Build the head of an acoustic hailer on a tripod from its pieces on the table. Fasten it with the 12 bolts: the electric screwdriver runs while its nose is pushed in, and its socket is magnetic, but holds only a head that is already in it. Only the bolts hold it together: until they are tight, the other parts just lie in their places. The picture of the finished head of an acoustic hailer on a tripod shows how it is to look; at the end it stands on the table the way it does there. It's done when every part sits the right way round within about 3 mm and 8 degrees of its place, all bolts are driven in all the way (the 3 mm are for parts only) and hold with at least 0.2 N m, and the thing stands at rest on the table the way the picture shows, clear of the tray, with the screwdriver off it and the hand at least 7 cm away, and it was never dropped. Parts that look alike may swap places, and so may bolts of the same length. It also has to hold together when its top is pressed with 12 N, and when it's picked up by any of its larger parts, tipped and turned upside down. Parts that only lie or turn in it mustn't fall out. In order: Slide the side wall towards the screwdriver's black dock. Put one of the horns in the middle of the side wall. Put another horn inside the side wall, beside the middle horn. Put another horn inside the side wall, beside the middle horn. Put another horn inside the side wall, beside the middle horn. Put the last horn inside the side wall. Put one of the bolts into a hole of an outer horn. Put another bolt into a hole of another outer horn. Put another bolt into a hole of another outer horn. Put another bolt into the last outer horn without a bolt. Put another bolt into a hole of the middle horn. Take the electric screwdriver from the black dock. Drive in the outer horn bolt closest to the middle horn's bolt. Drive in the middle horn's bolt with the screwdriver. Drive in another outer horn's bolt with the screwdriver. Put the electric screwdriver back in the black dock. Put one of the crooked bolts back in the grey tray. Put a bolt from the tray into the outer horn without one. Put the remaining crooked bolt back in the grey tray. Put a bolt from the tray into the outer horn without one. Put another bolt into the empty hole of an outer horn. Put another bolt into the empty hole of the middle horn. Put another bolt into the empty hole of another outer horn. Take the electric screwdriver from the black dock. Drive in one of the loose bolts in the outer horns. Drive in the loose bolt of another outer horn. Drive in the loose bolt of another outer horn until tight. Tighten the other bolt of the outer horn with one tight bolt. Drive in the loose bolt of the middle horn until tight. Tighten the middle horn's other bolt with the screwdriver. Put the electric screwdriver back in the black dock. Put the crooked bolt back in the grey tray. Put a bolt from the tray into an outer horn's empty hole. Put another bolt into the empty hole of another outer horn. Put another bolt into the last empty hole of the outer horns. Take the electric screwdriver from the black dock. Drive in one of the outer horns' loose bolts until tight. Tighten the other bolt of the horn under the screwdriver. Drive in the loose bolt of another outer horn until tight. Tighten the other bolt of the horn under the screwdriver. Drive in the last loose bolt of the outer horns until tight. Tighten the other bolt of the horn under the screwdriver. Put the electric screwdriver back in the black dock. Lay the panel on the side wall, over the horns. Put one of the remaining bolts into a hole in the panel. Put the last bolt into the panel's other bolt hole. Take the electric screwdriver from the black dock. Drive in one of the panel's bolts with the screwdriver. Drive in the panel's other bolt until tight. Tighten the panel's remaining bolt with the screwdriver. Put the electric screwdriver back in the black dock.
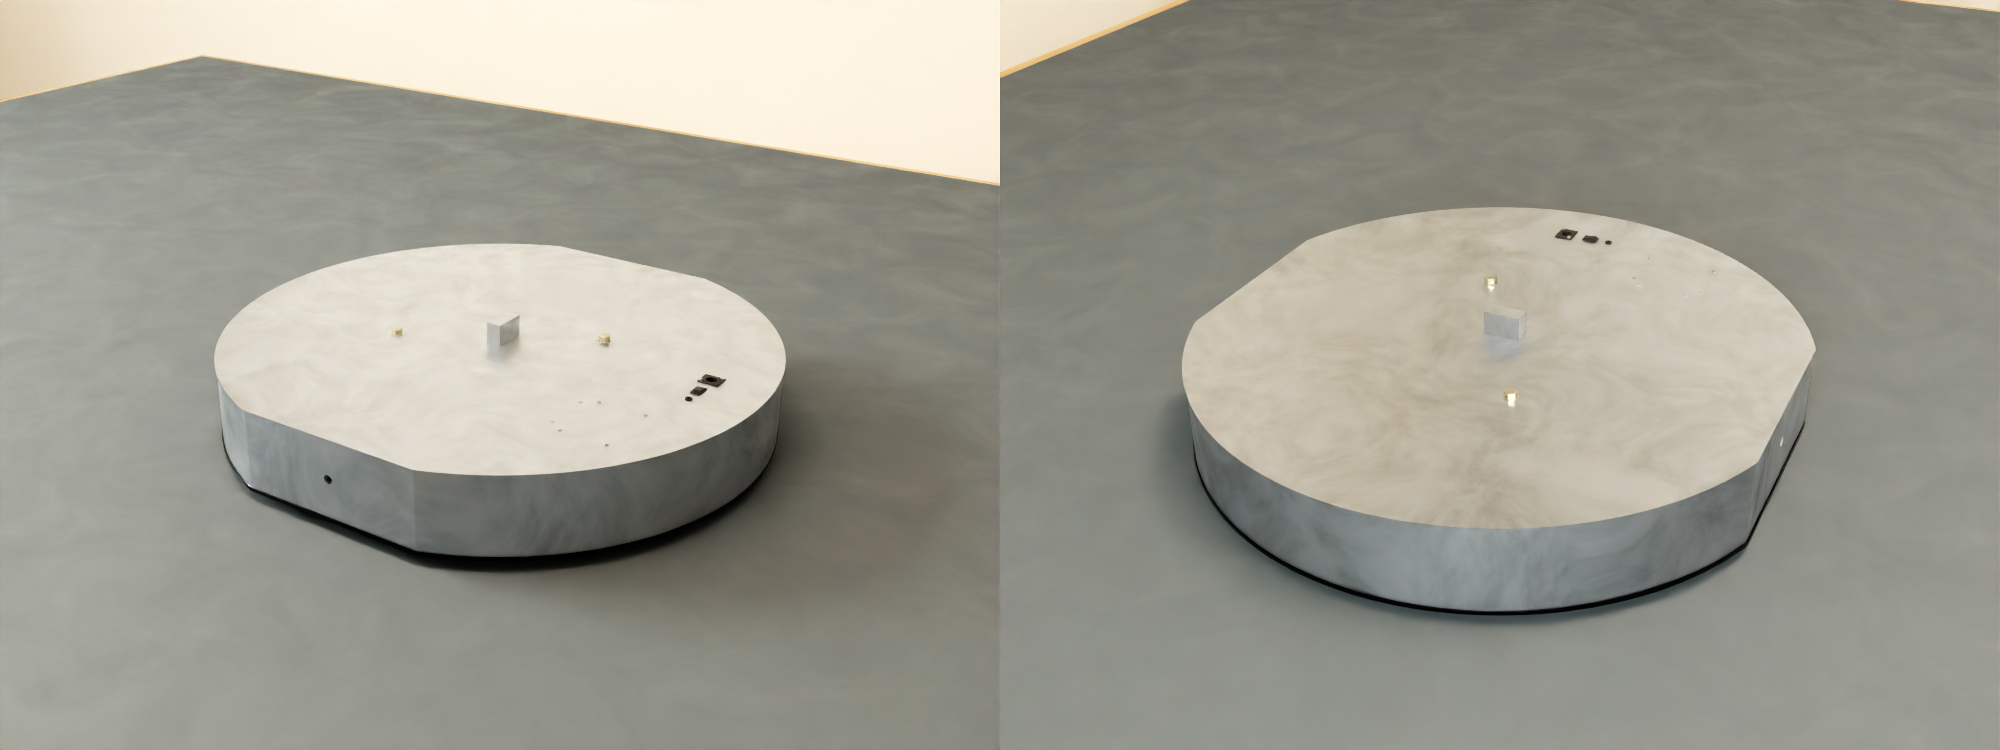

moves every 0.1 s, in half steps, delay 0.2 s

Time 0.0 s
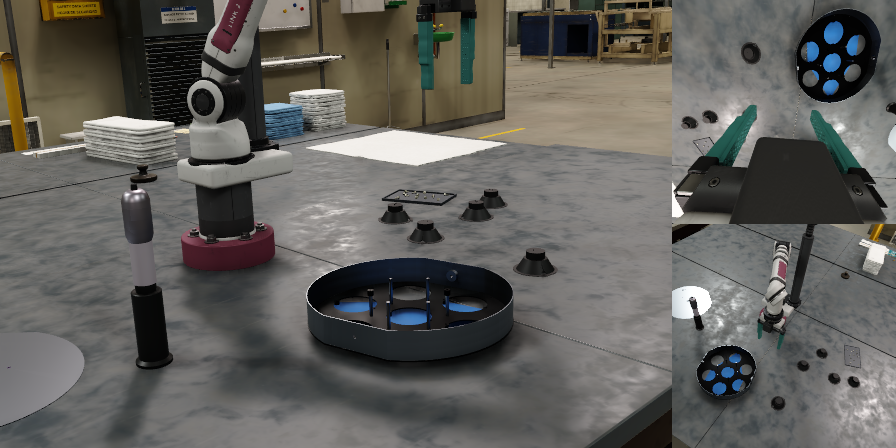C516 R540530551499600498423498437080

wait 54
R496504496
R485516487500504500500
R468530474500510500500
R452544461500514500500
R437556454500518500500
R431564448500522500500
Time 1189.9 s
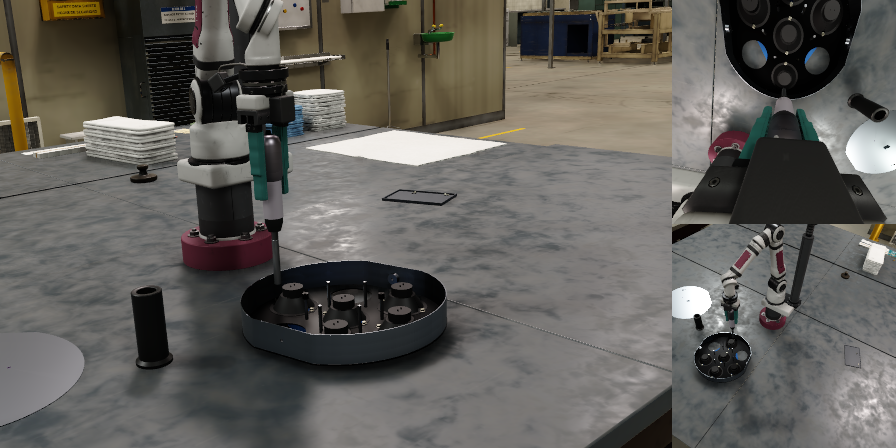C516 R472564525499600498437498422035

R490524509
hold
hold
R500498500
hold
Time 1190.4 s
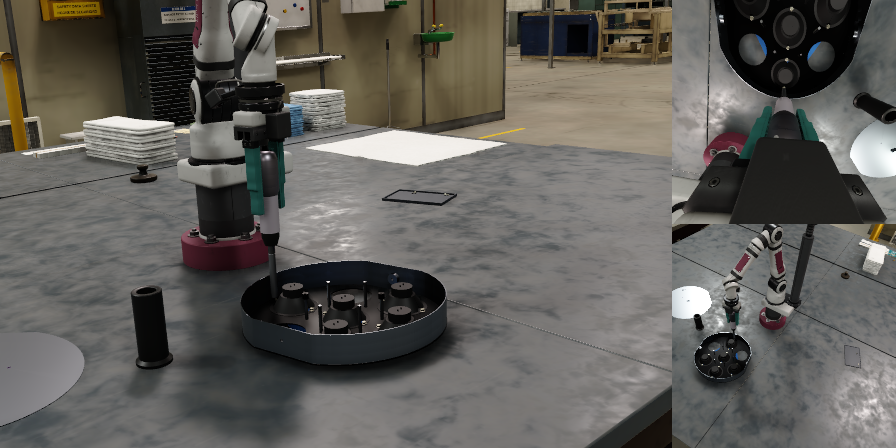C516 R470570527499600498438498422035

hold
hold
hold
R500502500
R500504500
R500504500
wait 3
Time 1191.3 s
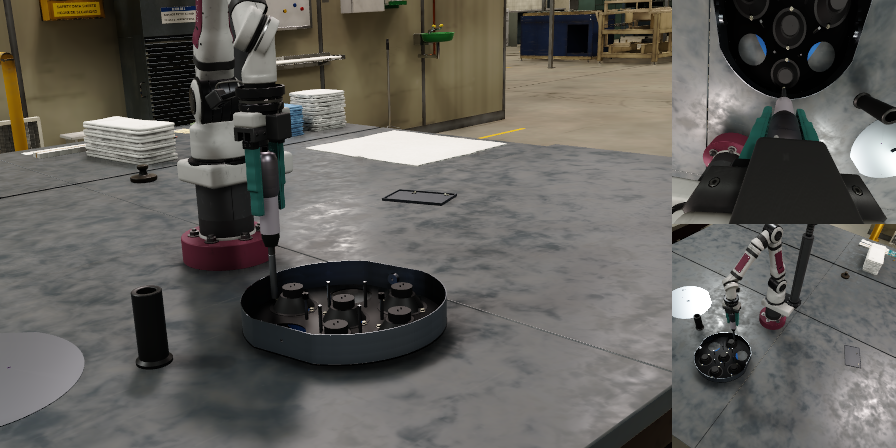C516 R470570527499600498438498422035

hold
hold
R498502502
hold
hold
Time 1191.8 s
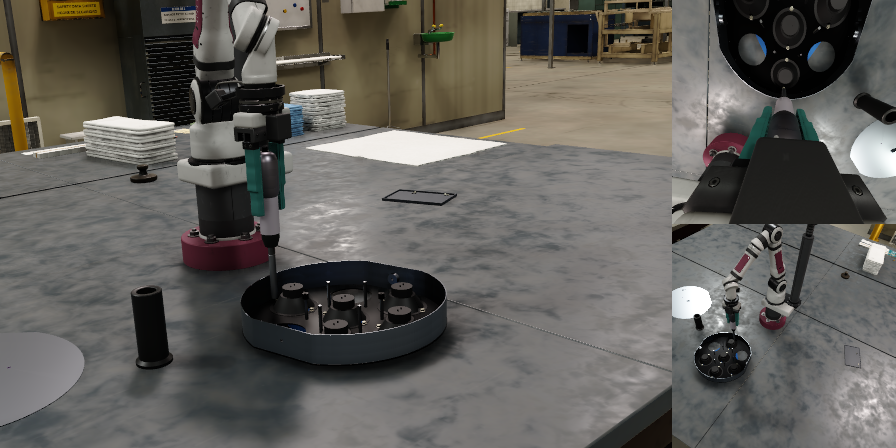C516 R470570527499600498438498422035

hold
hold
hold
hold
R500500502
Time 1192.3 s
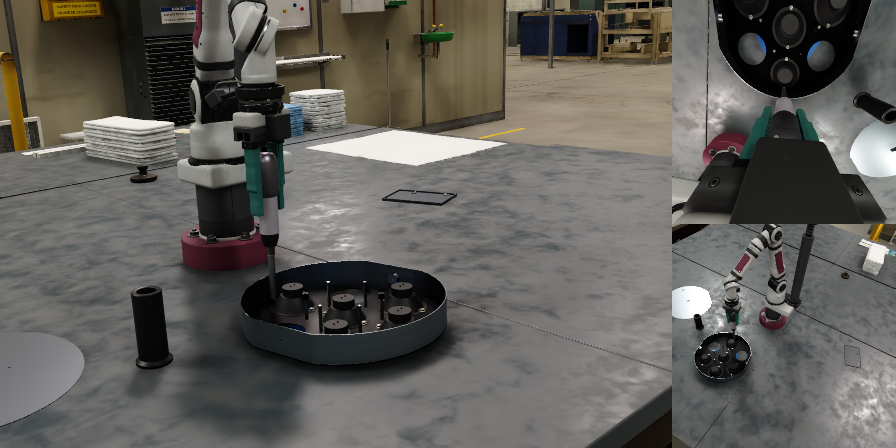C516 R470570527499600498438498422035

R500498502
R500496500
R500496500
hold
hold
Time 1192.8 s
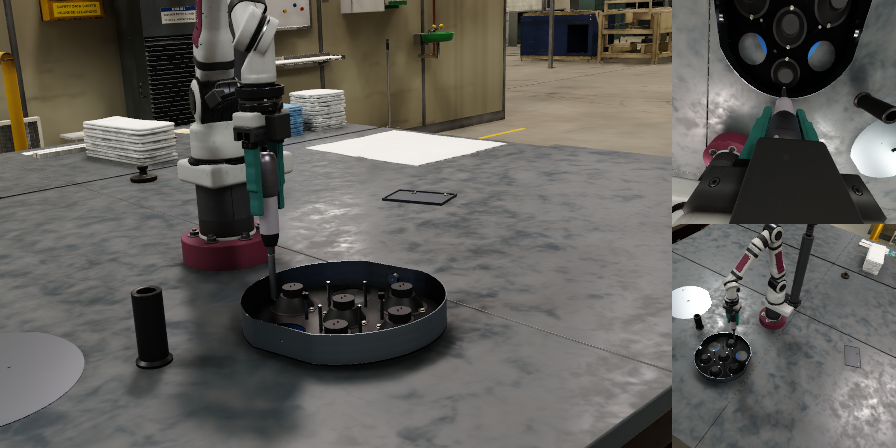C516 R470570527499600498438498422035

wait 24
R500494500
R504480496
R508470494
R511472489
R511482489
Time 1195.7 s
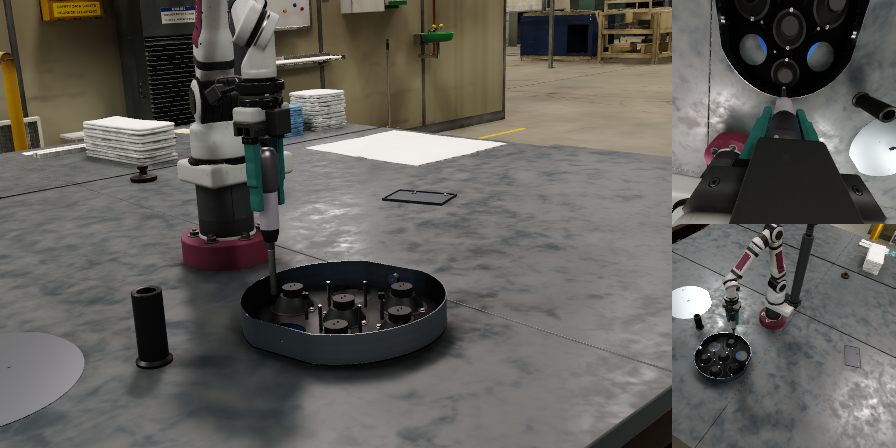C516 R471566526499600498438498422035

R508492492
hold
hold
hold
hold
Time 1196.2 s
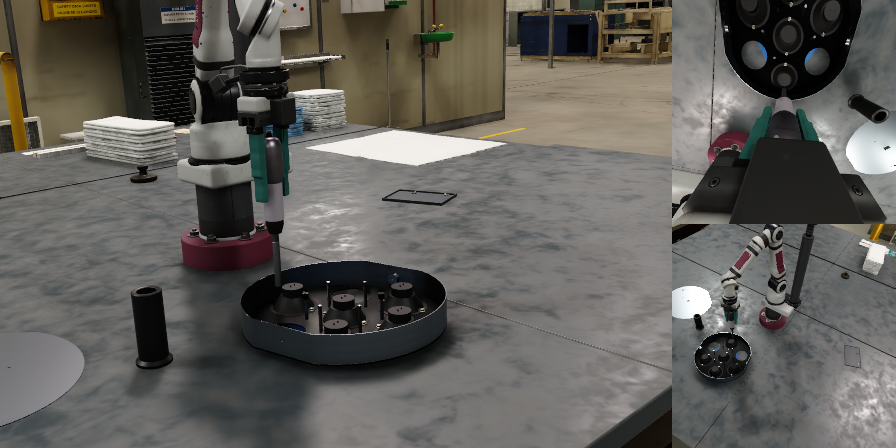C516 R472565525499600498438498422035

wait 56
R500500502
R496514504
R490530509
R491530511
hold
hold
hold
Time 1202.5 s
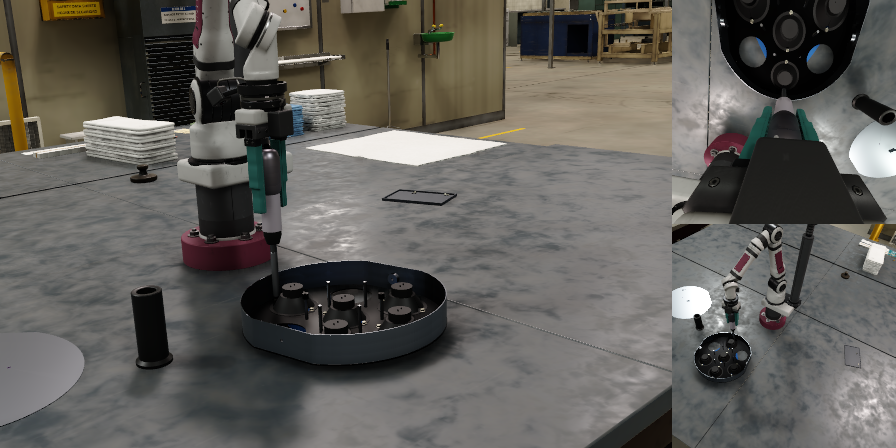C516 R471570526499600498437498422035

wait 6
R502498502498500502500
hold
hold
hold
hold
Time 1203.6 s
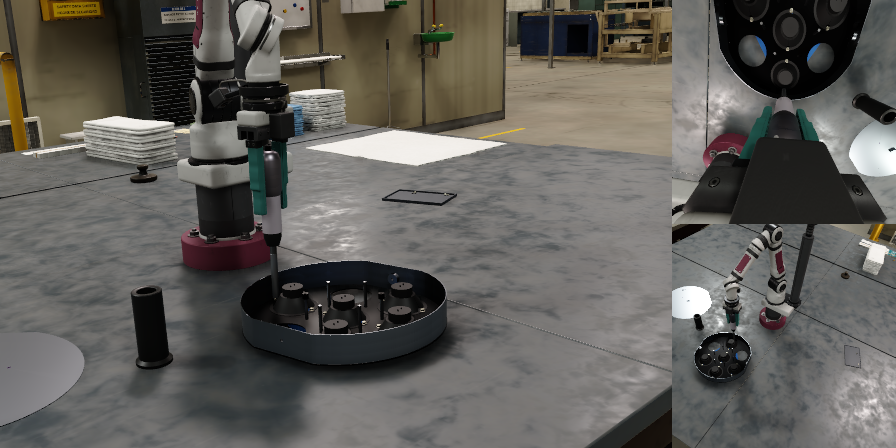C516 R471570527498600497438497422035

hold
hold
hold
R500500500
R500502500
R500502500
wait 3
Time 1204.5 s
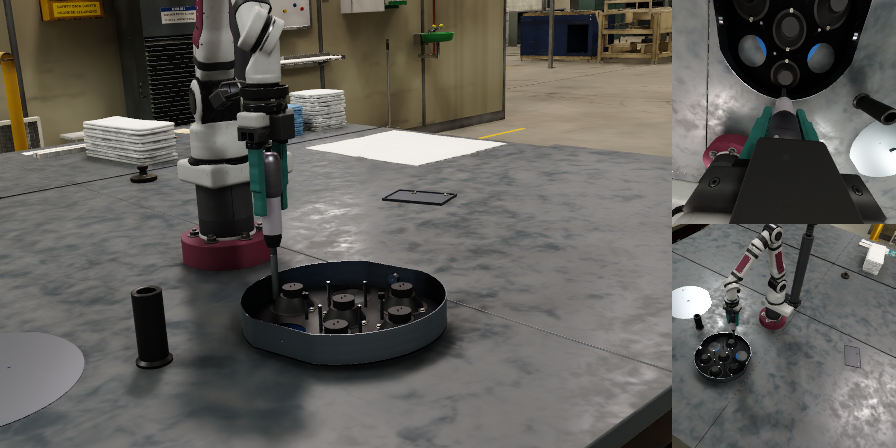C516 R471570527498600497438497422035

hold
hold
hold
hold
R500502500
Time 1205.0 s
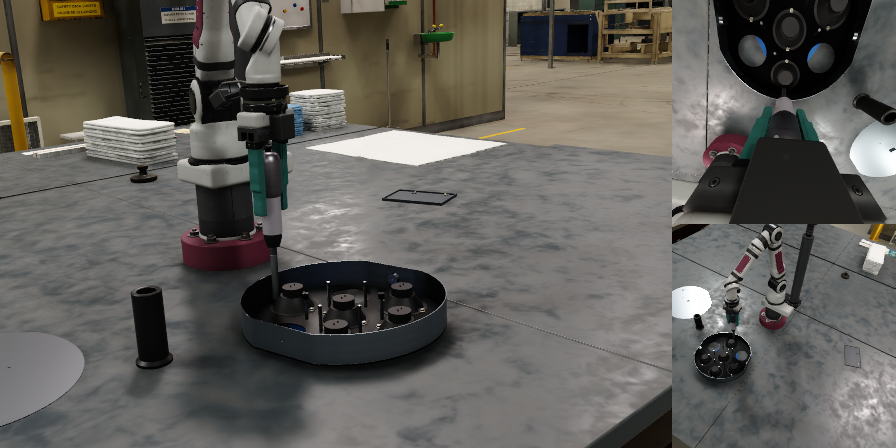C516 R471570527498600497438497422035

R500506500
R500508500
hold
hold
hold
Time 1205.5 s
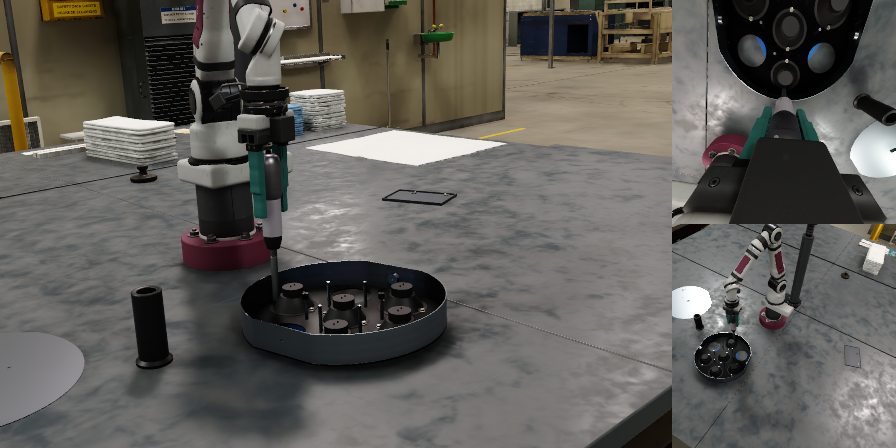C516 R471571527498600497438497422035

hold
hold
R500502500
R500500500
R500498500
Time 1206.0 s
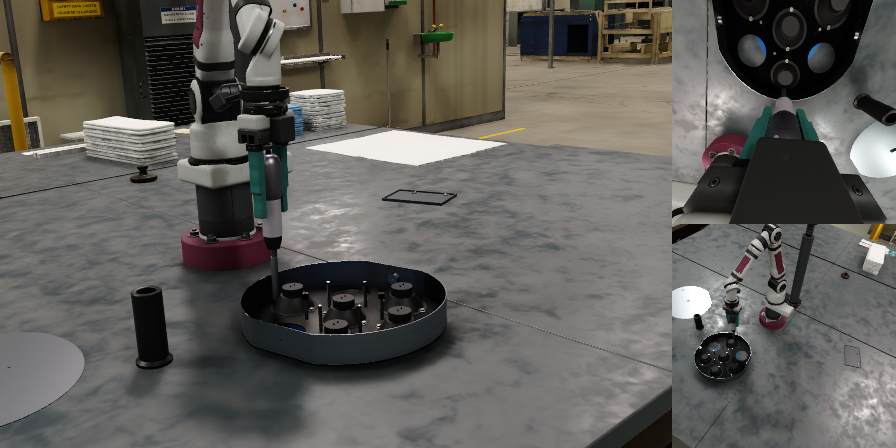C516 R471571527498600497438497422035

hold
hold
hold
hold
hold
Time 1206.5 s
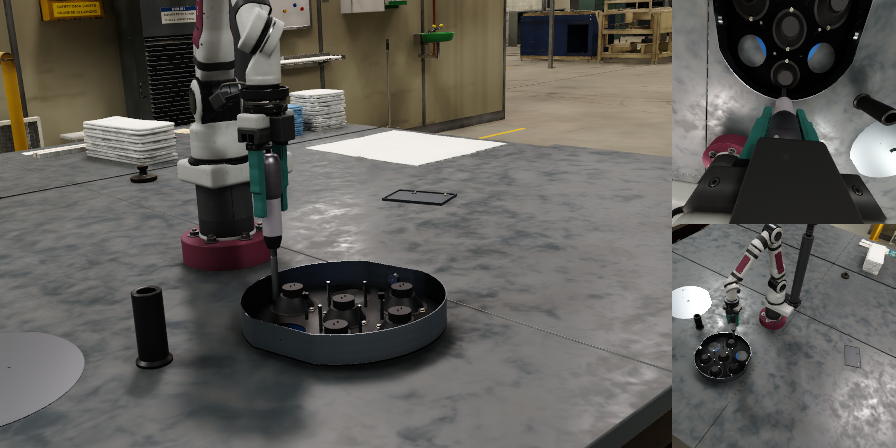C516 R471571527498600497438497422035

hold
hold
hold
hold
hold
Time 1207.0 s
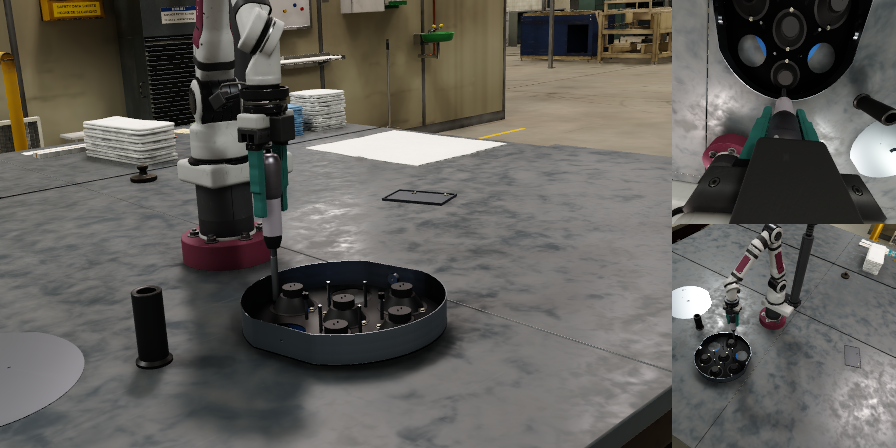C516 R471571527498600497438497422035

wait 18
R500502500
R500504500
R500506500
R500506500
hold
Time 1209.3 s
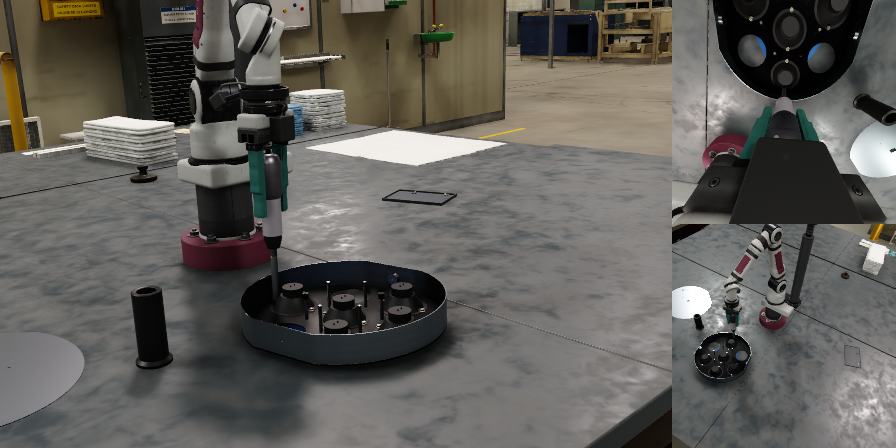C516 R471571527498600497438497422035

R500506500
hold
hold
R500506500
hold
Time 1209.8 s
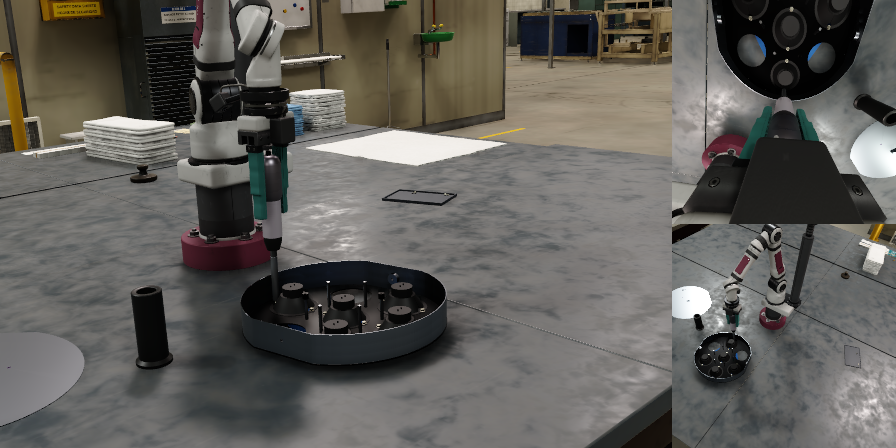C516 R471571527498600497438497422035

hold
hold
R500506500
hold
hold
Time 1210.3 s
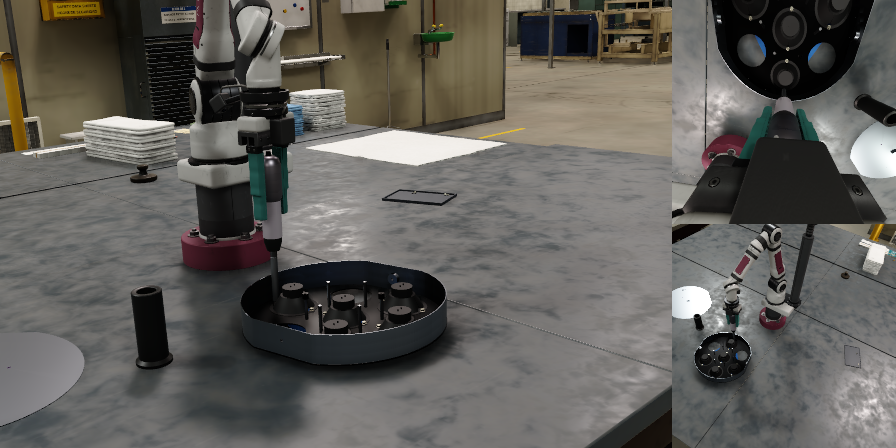C516 R471572527498600497438497422035

hold
R500506502
hold
hold
hold
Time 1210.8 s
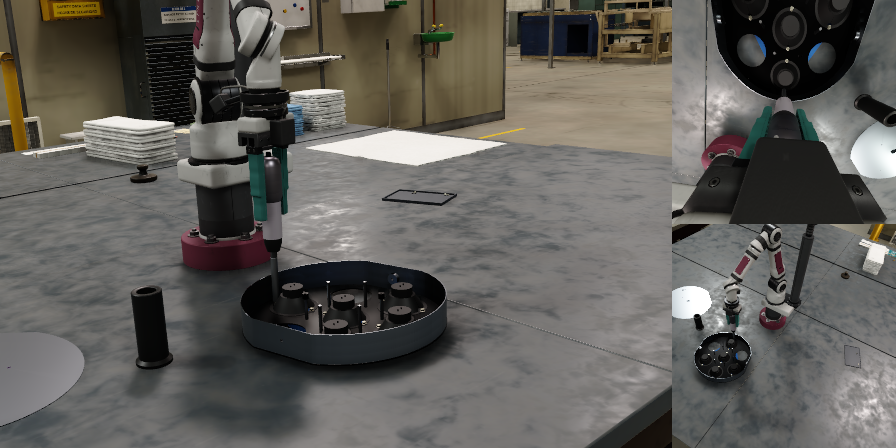C516 R471572527498600497438496422035

R500506500
hold
hold
hold
R500506500
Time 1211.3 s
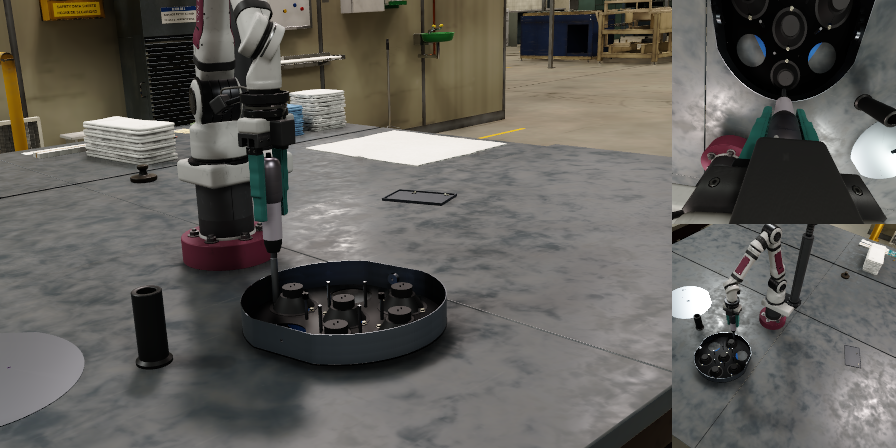C516 R471572527498600497438497422035

hold
hold
hold
hold
R500506500
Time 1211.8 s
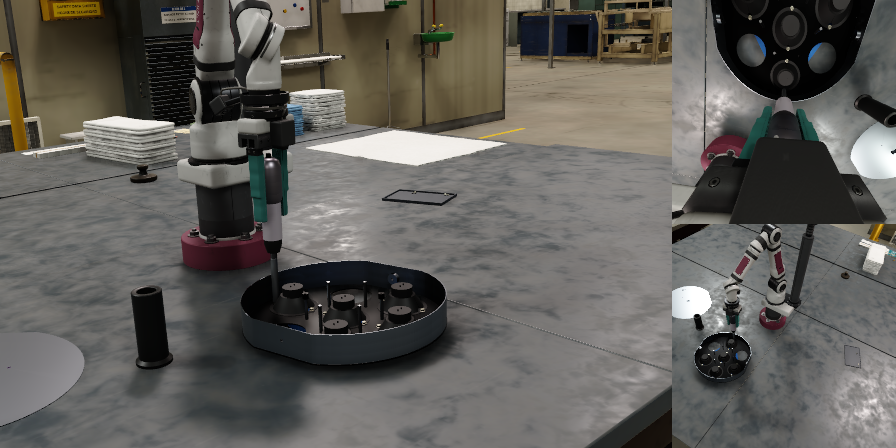C516 R471572527498600497438497422035

hold
hold
hold
hold
hold
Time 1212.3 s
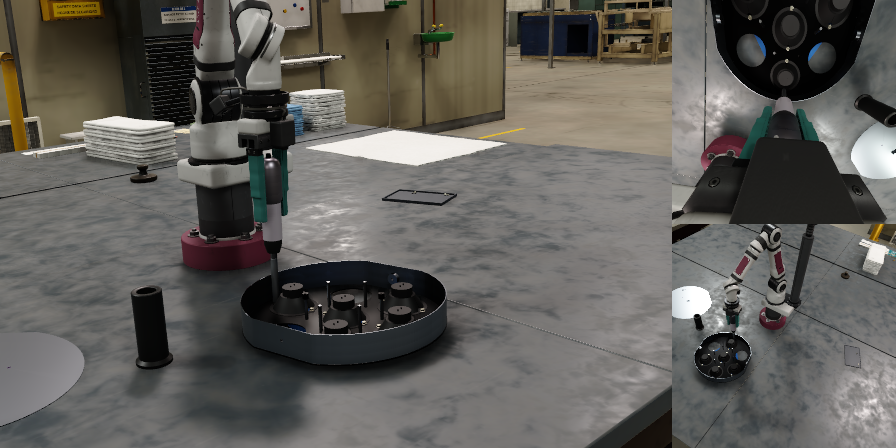C516 R471572527498600497438497422035

hold
hold
hold
hold
hold
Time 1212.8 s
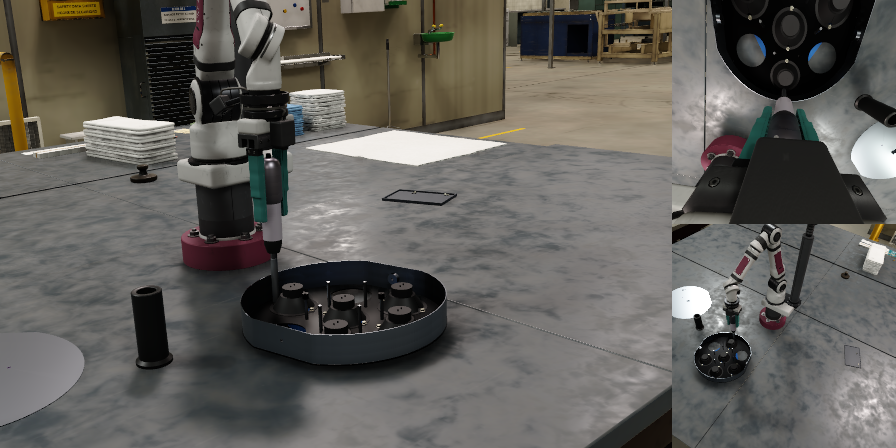C516 R471572527498600497438497422035

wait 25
R500504500
R500498500
R500494500
hold
R500500500
hold
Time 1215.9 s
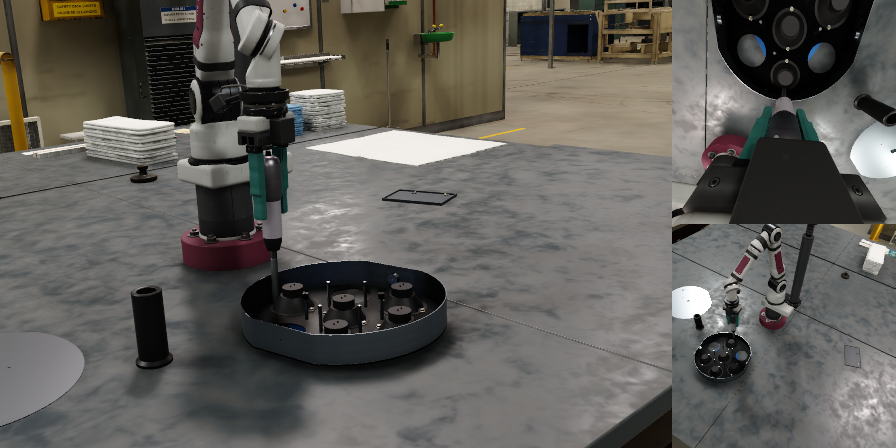C516 R471571527498600497438497422035

hold
hold
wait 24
R500496500
R500482500
R500464500
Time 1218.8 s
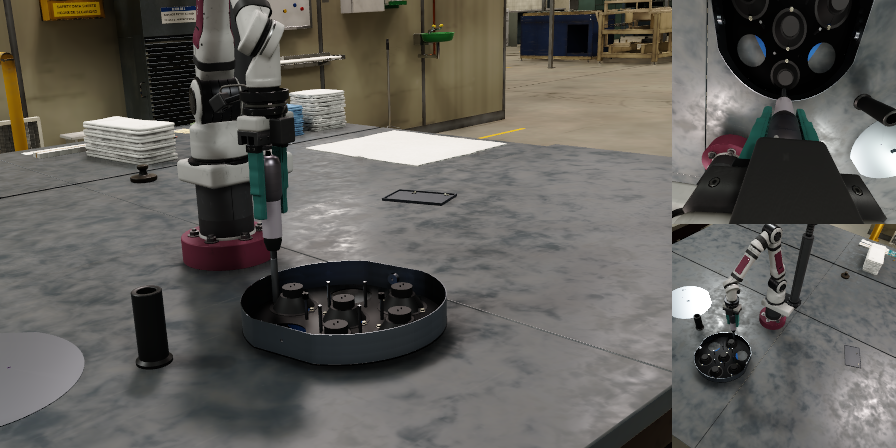C516 R471571527498600497438497422035

R504450498
R512448491
R532464472
R552486457502500498500
R557506455
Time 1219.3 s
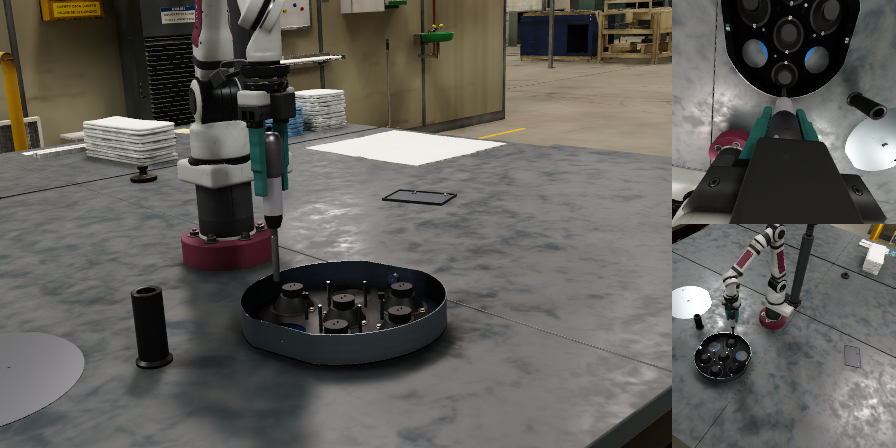C516 R474561524498600497438497422035

R550518461
R533526476
R517530487
R506528496
R500520498
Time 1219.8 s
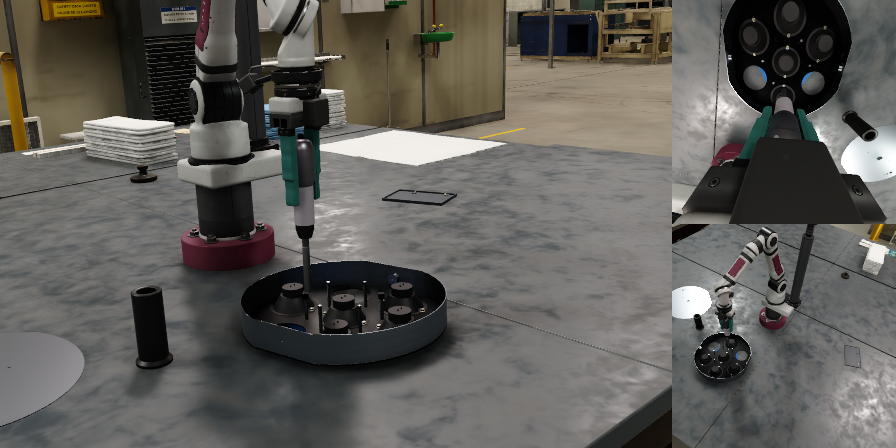C516 R484566516499600498438498422035

hold
R500502500
R500500500
hold
hold
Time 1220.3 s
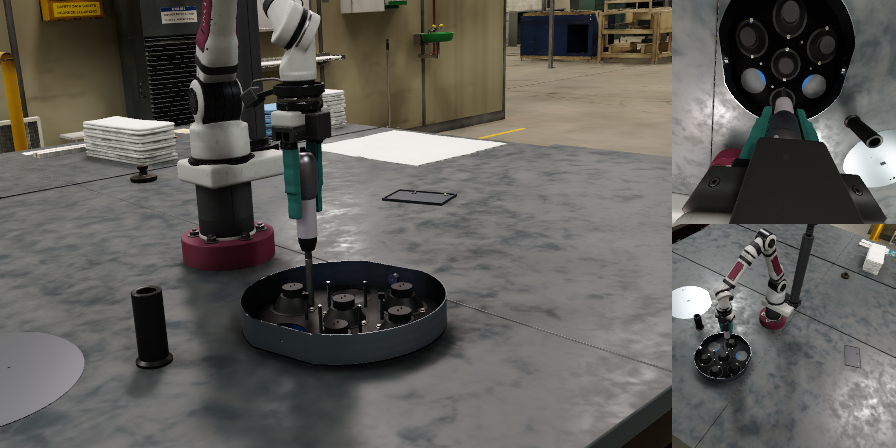C516 R484569516499600498437498422035

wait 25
R502502502
R504504502498500502500
hold
R502500502
hold
hold
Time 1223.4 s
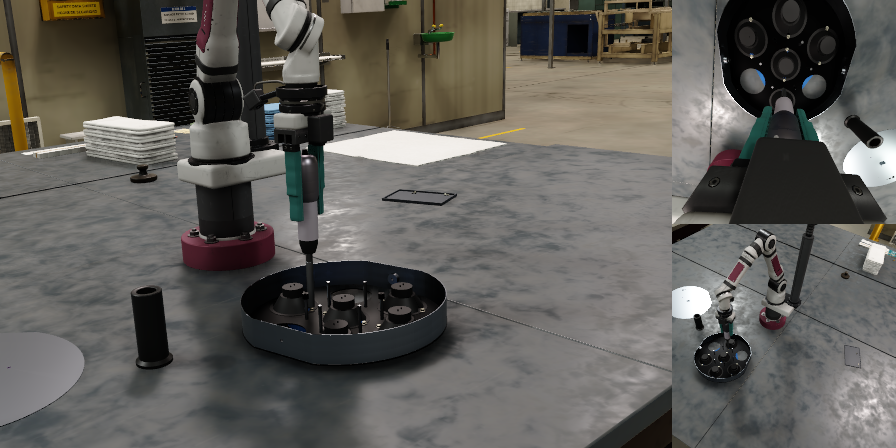C516 R485570516498600497438496422035

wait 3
R498498500
R496498498502500498500
R496498498502500496500
hold
R498498500
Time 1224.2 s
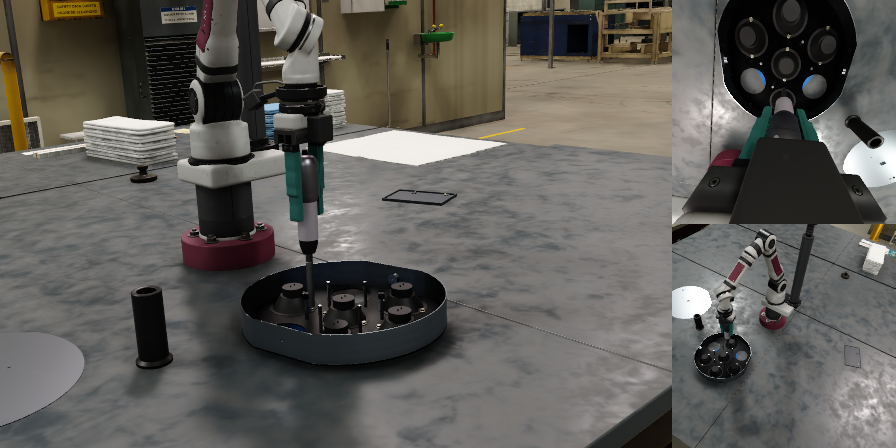C516 R484570516499600498438498422035

hold
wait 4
R500500500
R500504500
R500504500
R500504500
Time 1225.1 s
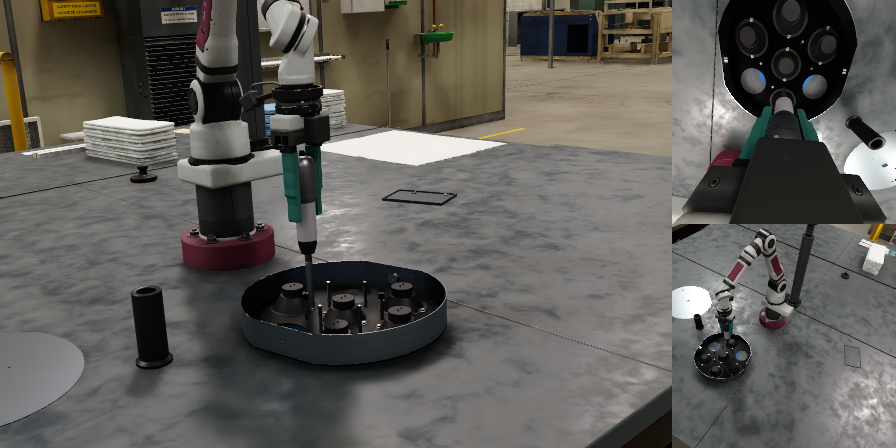C516 R484570516500600498437498422035

R500504500
R500506500
hold
R500504500
hold
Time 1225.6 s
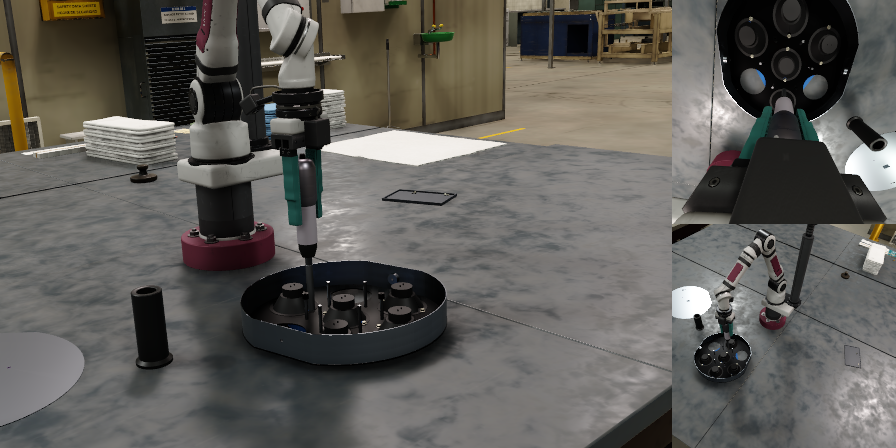C516 R484571516500600498437498422035

R500506500
hold
hold
hold
R500504500
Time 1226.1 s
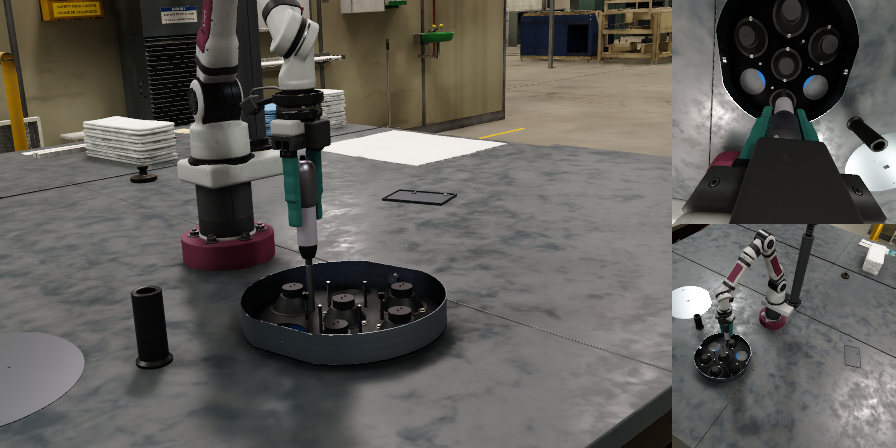C516 R484572516500600498437498422035

hold
R500504500
R500506500
hold
R500504500
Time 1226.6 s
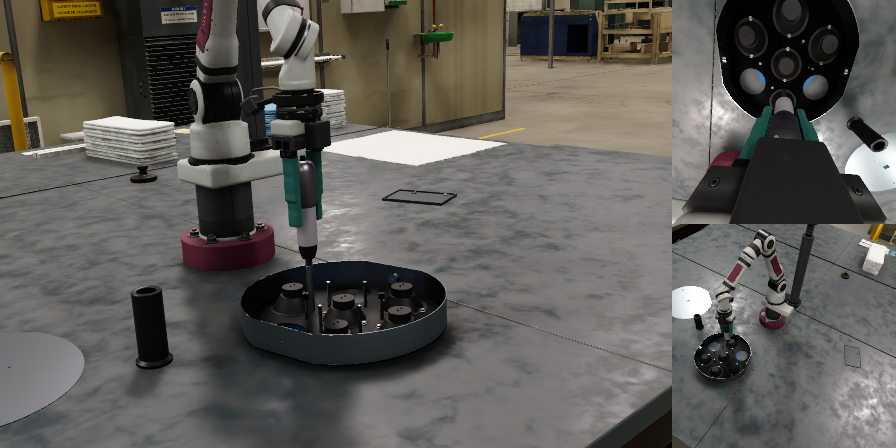C516 R484572516500600498437498422035

hold
hold
R500506500
hold
R500504500
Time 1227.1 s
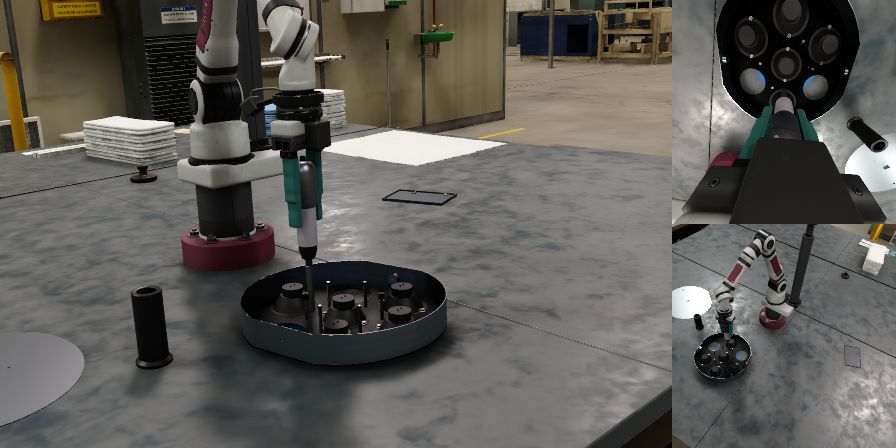C516 R484572516500600498438498422035

hold
hold
R500506500
hold
hold
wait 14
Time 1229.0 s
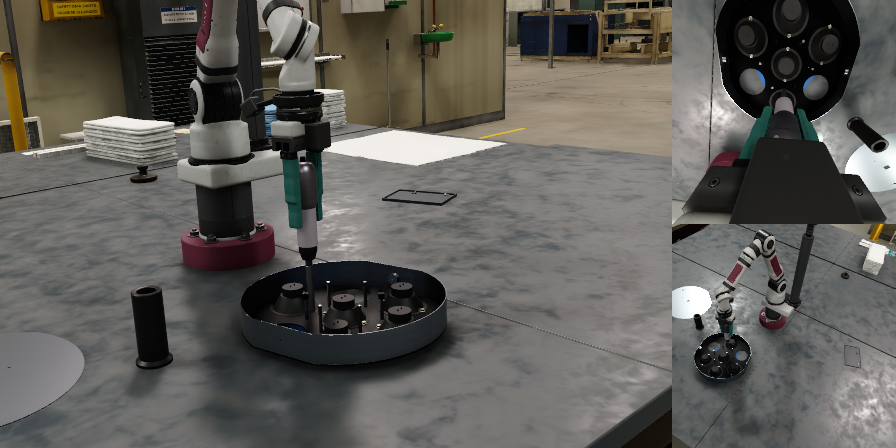C516 R484572516500600498438498422035

hold
hold
hold
hold
hold
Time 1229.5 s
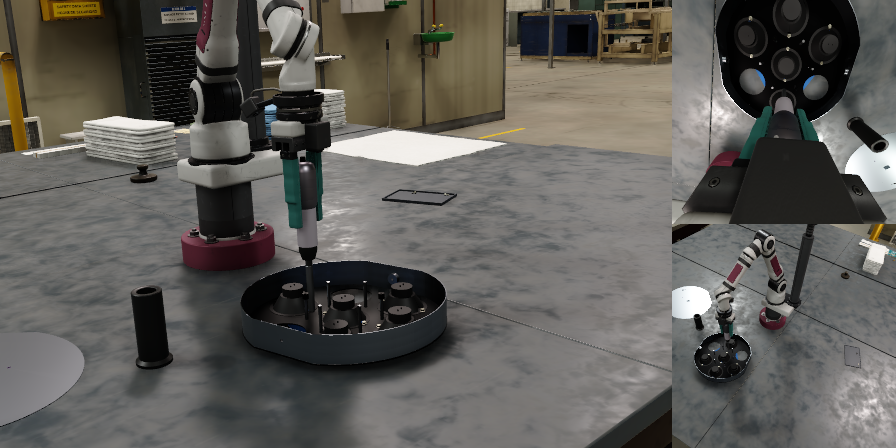C516 R484572516500600498438498422035

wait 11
R500504500
R500500500
R500496500
R500496500
hold
hold
hold
hold
hold
hold
hold
hold
hold
hold
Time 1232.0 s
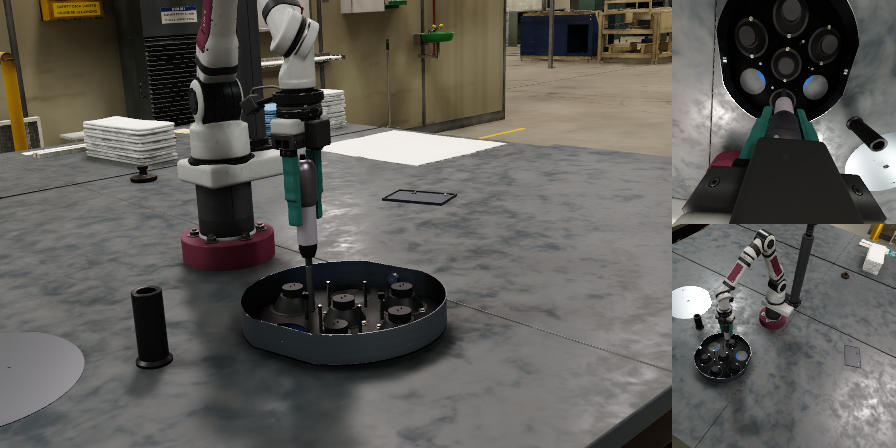C516 R484571516500600498438498422035

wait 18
R500496500
R500480500
R502460498
R506442496
R513440487
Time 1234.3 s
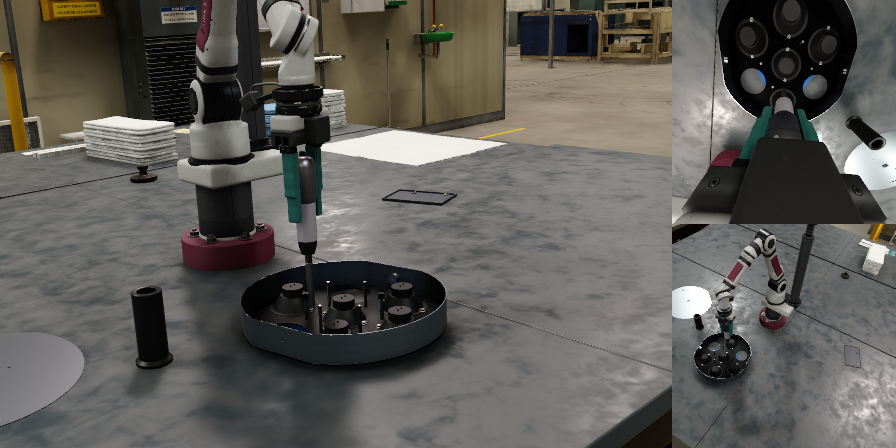C516 R484568516500600498437498422035

R538452468
R563468448
R579484441
R583494439
R586500437
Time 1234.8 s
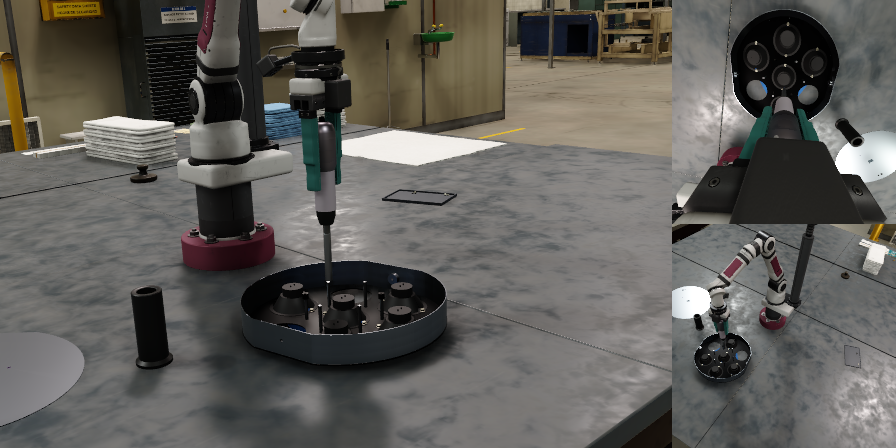C516 R495557507499600498437498422035

R586504435498500498500
R579508439
R571512446
R555518455498500498500
R542524463
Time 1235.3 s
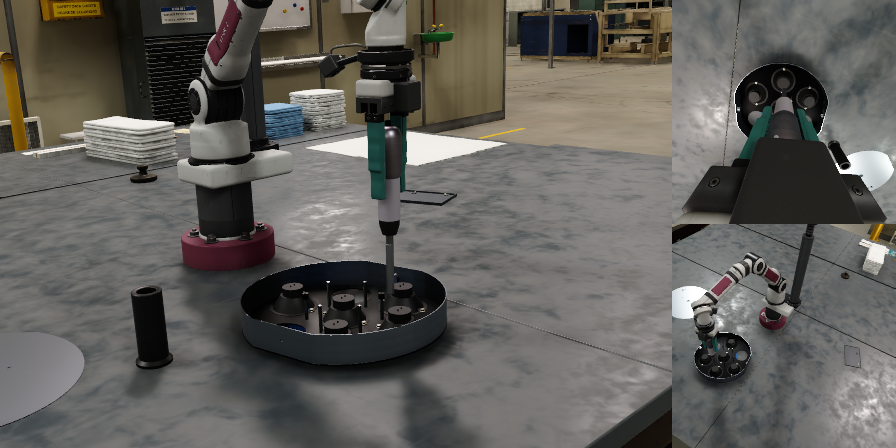C516 R516558492499600498437498422035

R525526478
R513524489
R506514498
R502504500
hold
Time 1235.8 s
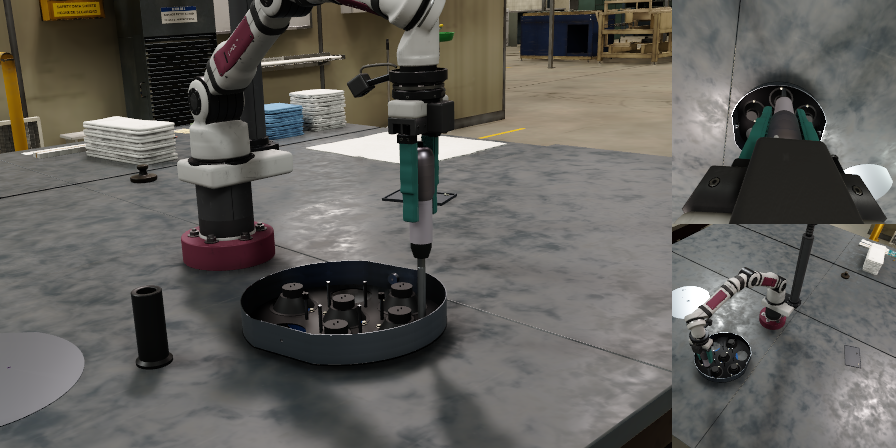C516 R522564487499600498437498422035

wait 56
R500500500
R500508502
R498524504
R498530508
R498520506
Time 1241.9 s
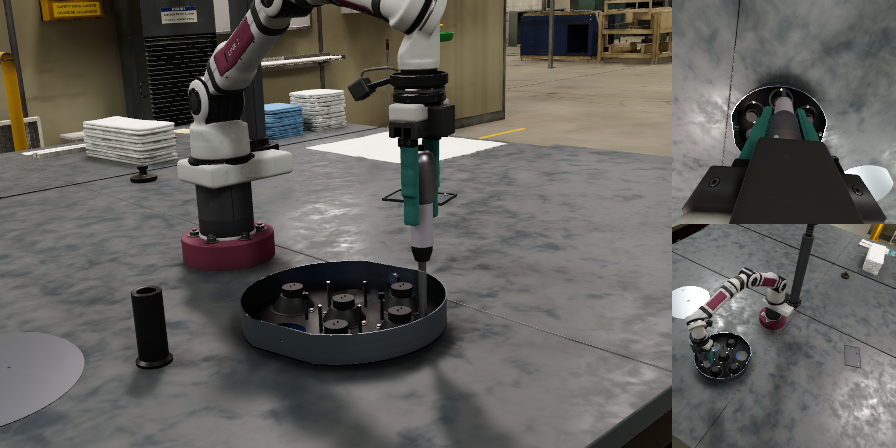C516 R522566487500600498437498422035

hold
hold
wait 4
R500500500
R500502500
R500504500
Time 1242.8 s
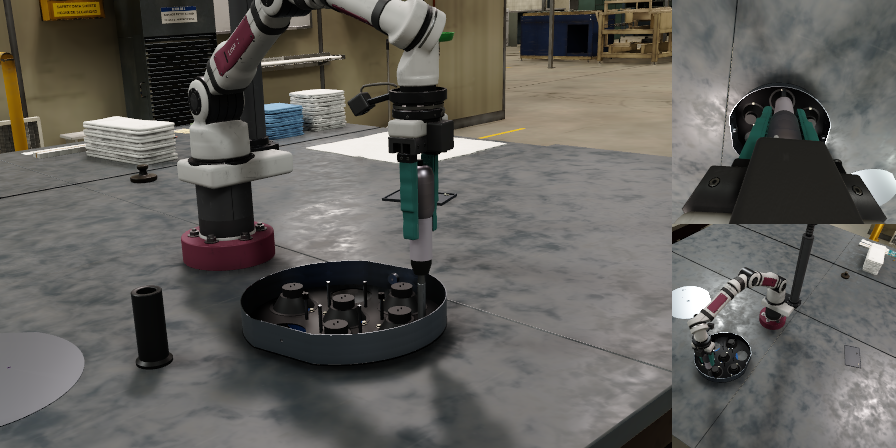C516 R522570488500600498437498422035

hold
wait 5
R500502498
R498502496
hold
hold
